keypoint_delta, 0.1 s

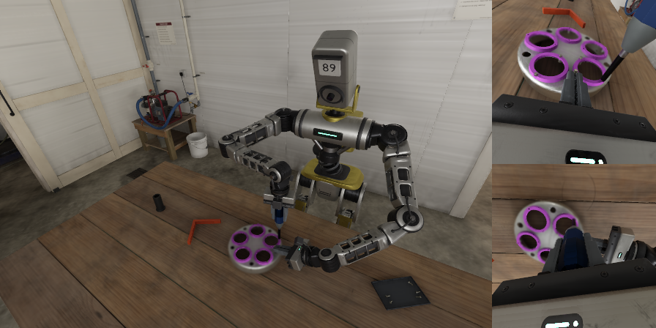R 82 685 683, 0 100 0, 94 0 -33, 33. L 69 798 623, -75 37 54, 58 0 81, 2. Base. Camera 854, -4 54 84, 100 7 0

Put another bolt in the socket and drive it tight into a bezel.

R500502500510500496491500503 L499509500497500496503500503 B500500500
